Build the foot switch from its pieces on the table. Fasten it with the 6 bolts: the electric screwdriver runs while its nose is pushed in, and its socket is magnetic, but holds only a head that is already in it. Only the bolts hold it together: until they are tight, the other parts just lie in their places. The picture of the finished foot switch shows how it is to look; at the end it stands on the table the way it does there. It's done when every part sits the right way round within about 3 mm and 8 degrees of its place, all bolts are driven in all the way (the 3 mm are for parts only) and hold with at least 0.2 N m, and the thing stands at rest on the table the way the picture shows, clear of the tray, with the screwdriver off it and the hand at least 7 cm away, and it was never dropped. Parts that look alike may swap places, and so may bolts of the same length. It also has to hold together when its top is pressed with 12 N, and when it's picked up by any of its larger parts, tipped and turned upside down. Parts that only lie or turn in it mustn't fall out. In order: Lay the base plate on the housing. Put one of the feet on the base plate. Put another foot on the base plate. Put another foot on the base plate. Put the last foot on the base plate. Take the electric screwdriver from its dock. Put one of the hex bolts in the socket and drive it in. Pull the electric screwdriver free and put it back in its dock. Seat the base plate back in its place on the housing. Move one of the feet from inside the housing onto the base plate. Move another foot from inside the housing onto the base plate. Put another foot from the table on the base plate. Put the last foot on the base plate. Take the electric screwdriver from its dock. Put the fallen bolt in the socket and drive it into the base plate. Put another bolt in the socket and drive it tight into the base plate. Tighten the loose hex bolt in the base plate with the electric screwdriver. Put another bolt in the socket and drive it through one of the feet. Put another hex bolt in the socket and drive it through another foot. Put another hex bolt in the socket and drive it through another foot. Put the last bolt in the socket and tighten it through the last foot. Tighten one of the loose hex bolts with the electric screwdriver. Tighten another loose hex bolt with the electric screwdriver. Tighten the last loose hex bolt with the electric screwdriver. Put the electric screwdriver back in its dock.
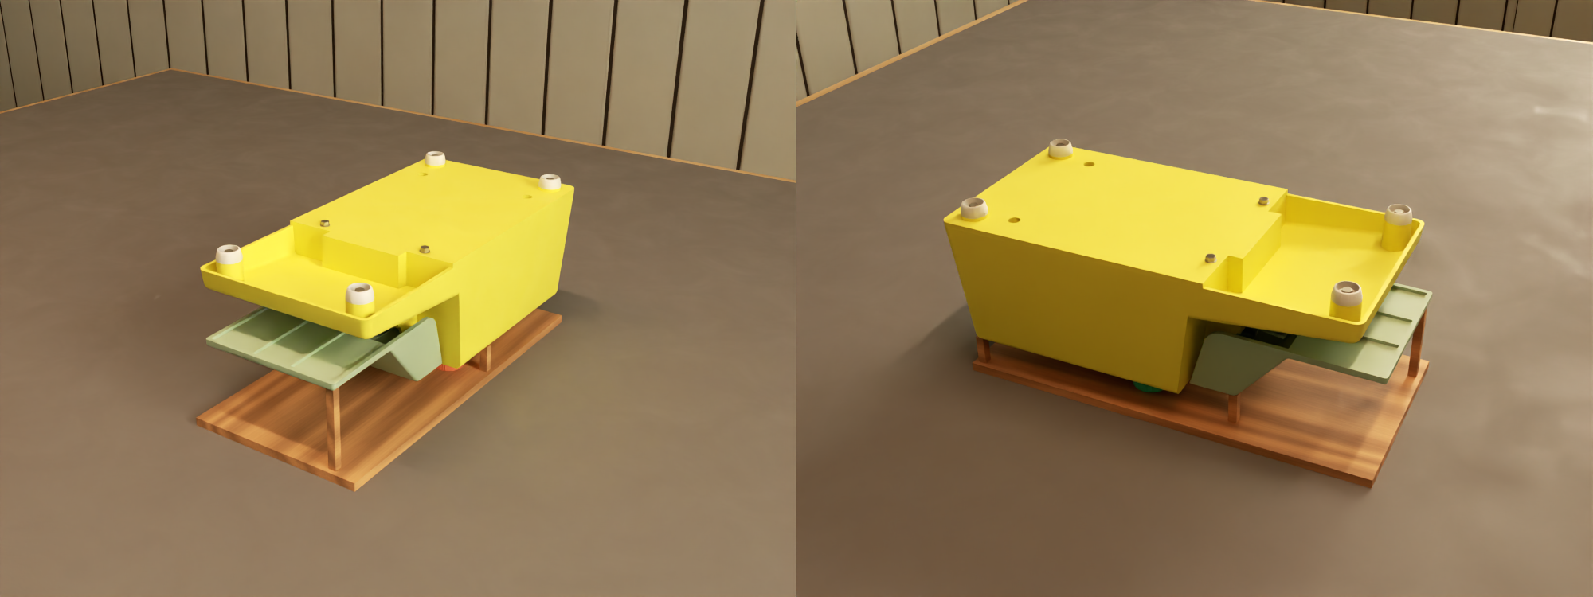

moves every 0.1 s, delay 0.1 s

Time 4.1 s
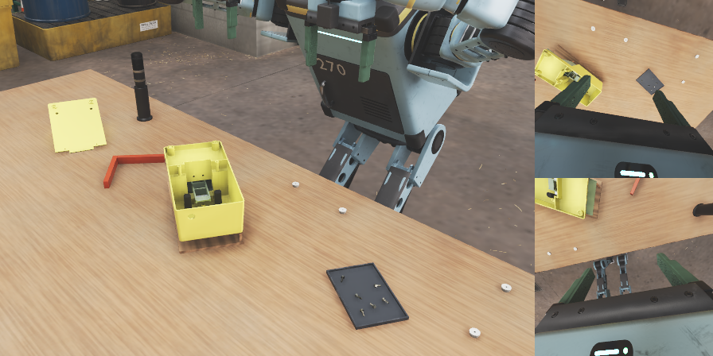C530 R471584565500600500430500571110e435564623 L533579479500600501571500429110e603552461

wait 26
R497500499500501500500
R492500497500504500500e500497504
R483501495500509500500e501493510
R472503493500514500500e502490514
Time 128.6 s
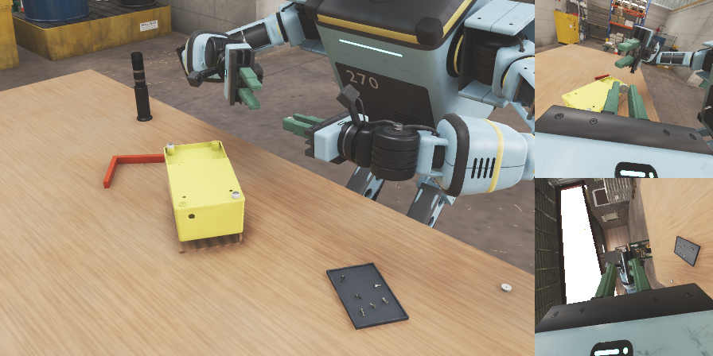C530 R497590476533508406493600506027e455609597 L510596467430504571571500570016e627593433

L481487511507500507500
L487492510504500504500
L492497508
hold
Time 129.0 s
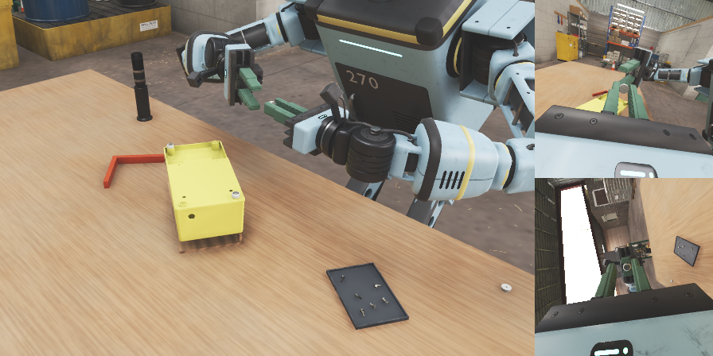C530 R497590476533508406493600506027e455610597 L503591471430492571571500570016e619600433

L499501502
hold
hold
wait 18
R501501499
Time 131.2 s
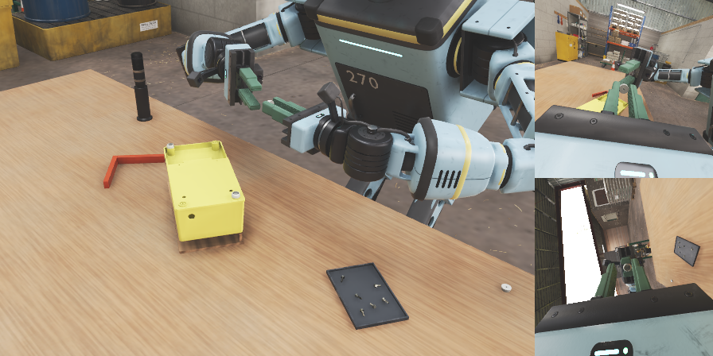C530 R497590476533508406493600506027e455610597 L503591472430492571571499570016e618600434

R503501497
R505502494
R507502492
R508502492
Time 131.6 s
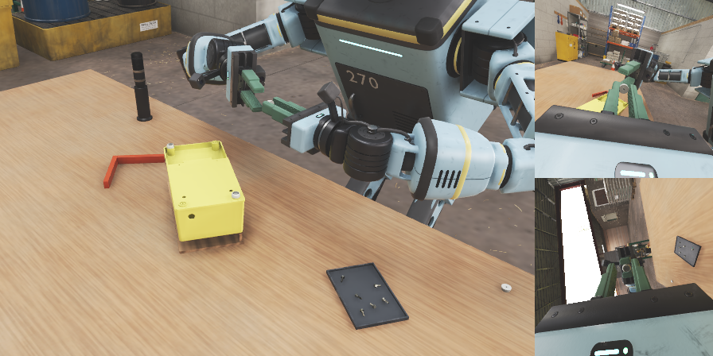C530 R498591474533508406493600506027e455611595 L503591472430492571571499570016e618600434

R507502493
R505501495
R503500497
hold
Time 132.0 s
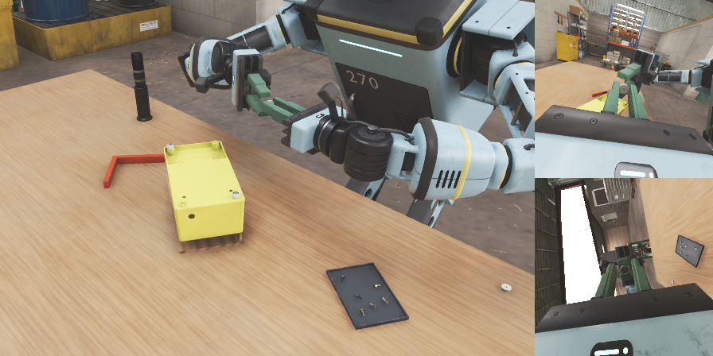C530 R501591471533508406493600506027e457613591 L503591472430492571571499570016e618600434

hold
R500500500499500500495
hold
R500500500500500500495
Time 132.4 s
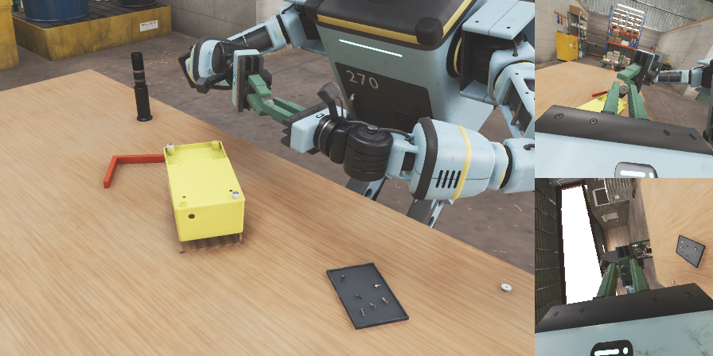C530 R501591471533507406493600505022e457613591 L503591472430492571571499570016e618600434

hold
R500500500500500500495
hold
R500500500500500500495
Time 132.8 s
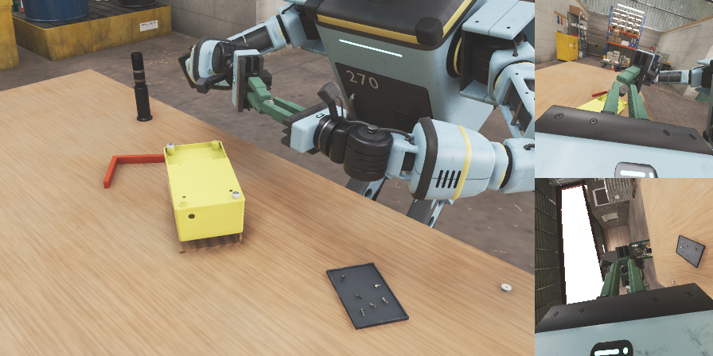C530 R501591471533508406493600506015e457613591 L503591472430492571571499570016e618600434

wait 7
L500500500500500500515
L500500500500500500512
hold
hold
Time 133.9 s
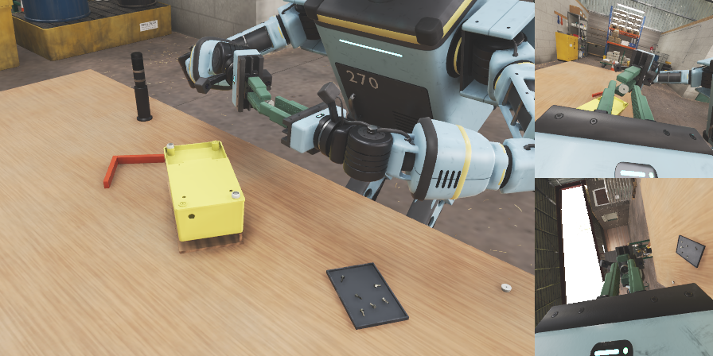C530 R501591471533508406493600506015e457613591 L503591472430492571571499570028e618600434

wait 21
R498500502 L502500498
R496501505501500502500 L505501496
R492503510503500505500 L510503492498500498500
R488505515504501509500 L516506488496500496500
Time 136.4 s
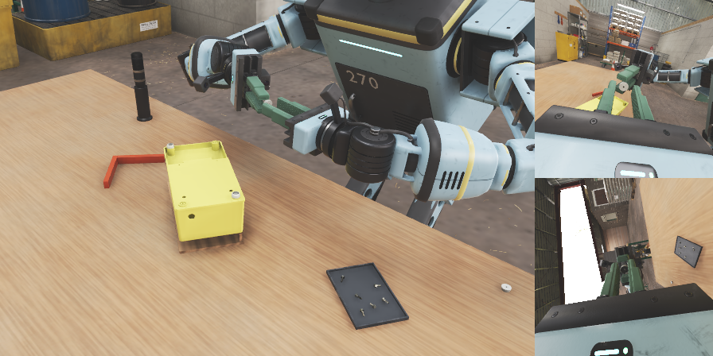C530 R500592473533509406491599507015e456612592 L504592471430492571571499570028e619600434

R484507520507501515500 L526510485494500494500
R481510524509500519500 L534515483491500491500e532480499
R481512528511499522500 L540519481488500488500
R481515530513499524500 L543522481486500486500
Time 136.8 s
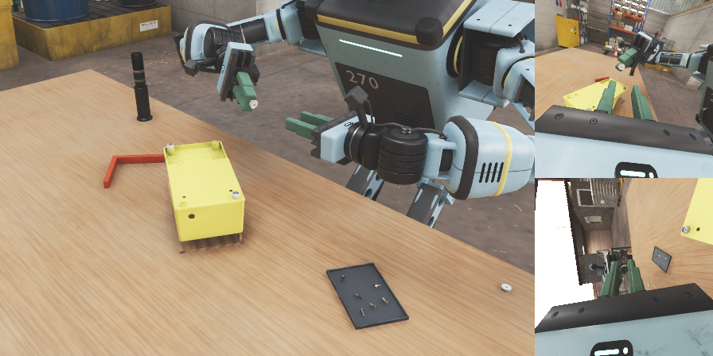C530 R492595482527527408468593518015e453603601 L516597464430508571571499571028e630594433

R481516530513498524500 L545523482485501485500
R482517529514496523500 L546524482485501484500
R483518529515495523500e498479516 L546525482485500484500
R484519530515494522500 L547525483484500484500
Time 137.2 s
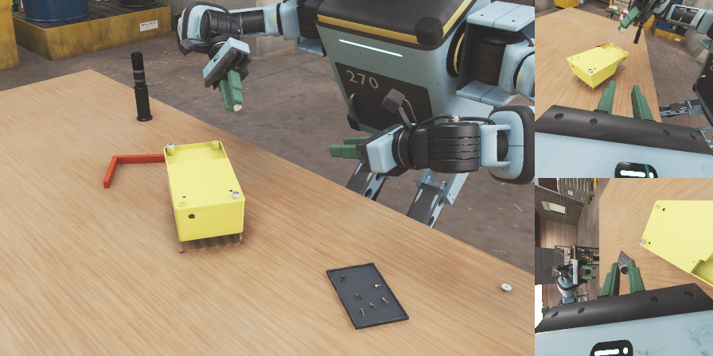C530 R484602495517552417438571532015e451593611 L536607456435538566571499571028e645586435

R484520529515494521500 L548525484484501484500
R485522529516493521500 L548526484485501485500
R485524528517491520500 L548526484485500485500
R486525526517490519500 L548526484485500484500
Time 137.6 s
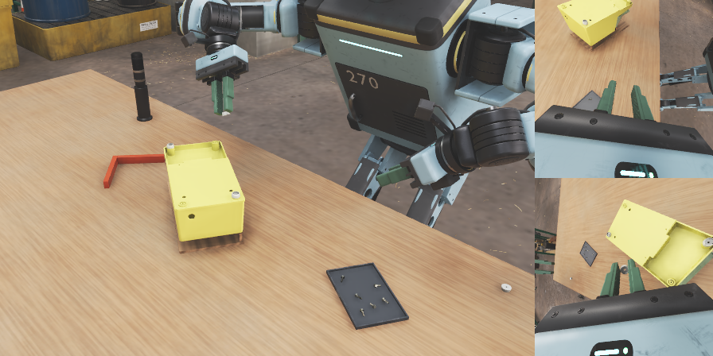C530 R478611508504574432416539537015e451587616 L557618449447565554571499571028e658583440

R488527524517490517500 L547526483485501484500
R489527522516491515500 L547527483485501484500
R491524517513493512500e499497496 L547528485485500484500
R494520512510494509500 L547528485484500485500e520501515
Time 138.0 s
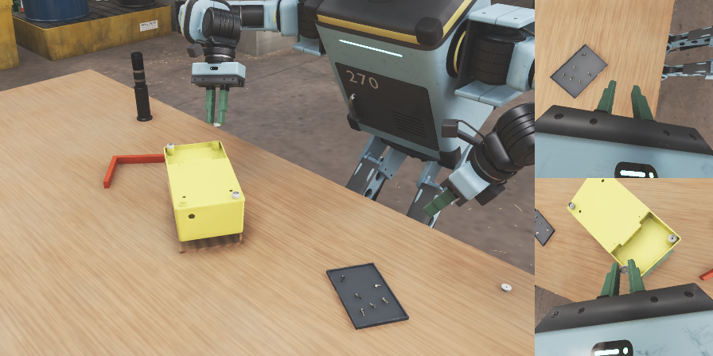C530 R473623518493587452405509530015e451586617 L577629441465586537571499571028e669583446

R497514507506496506500 L546528485484500485500
R499508503503498503500 L544529485485500485500
R500506502 L541532486486500485500
L536530487487500486500
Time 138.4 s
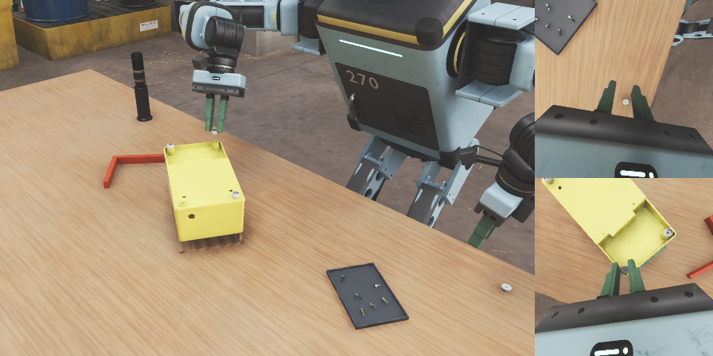C530 R472628521489590459403500526015e451585616 L597642435485598515570500571028e677583452

L528527490490500489500
L520523492492501492500
L511516495
L505509498498500498500
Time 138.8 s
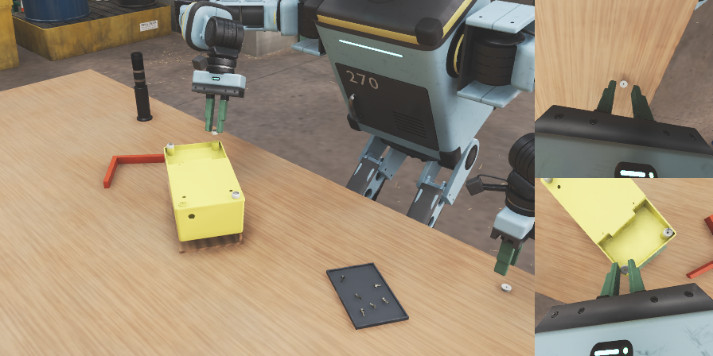C530 R471628521489590459403500526015e451585616 L608653431499600501571499570028e680584455

L502504500
hold
hold
hold
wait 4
